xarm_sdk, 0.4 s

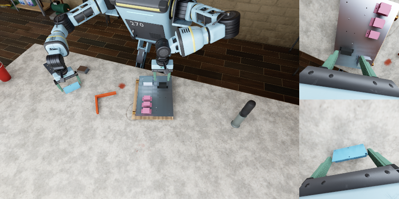R 596 -337 34, 0 0 -100, 81 -58 0, 110. L 444 230 137, 1 0 -100, 31 -95 0, 65. Base. Camera 1096 419 857, -55 -23 -81, -34 94 -3
right.set_servo_cartesian([596.3, -337.2, 34.2, 179.9, -0.3, 54.5])
right.set_gripper_position(850)
left.set_servo_cartesian([443.9, 230.2, 136.7, 180.0, -0.3, 17.8])
left.set_gripper_position(498)
base.move(0.0, 0.0, 0.0)

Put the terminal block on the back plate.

right.set_servo_cartesian([596.2, -337.4, 25.7, 179.9, -0.3, 54.5])
left.set_servo_cartesian([444.0, 230.2, 136.7, 179.9, -0.3, 17.8])
base.move(0.0, 0.1, 0.0)
